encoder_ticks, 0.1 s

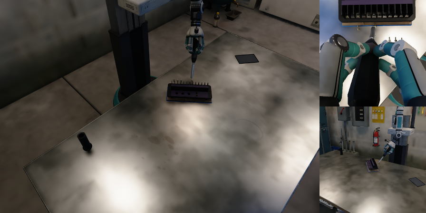R joints -21 39 130 -92 33 -54, 497 21 194, 36 -44 -82, -87 17 -47, 26, tips 0 -22 143, 15 -5 143, 5 17 142, -19 15 144, -25 -11 145. Torso joints 832. Base. Camera 1103 -917 973, -45 47 -76, 73 69 -1
1812,2489,3527,1004,2420,1429,26,0,-22,143,15,-5,143,5,17,142,-19,15,144,-25,-11,145,832,0,0,2048

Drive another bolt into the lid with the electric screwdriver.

1886,2446,3489,1135,2332,1345,11,-3,1,127,-11,4,124,-5,-9,122,2,-18,113,14,7,111,832,0,0,2048
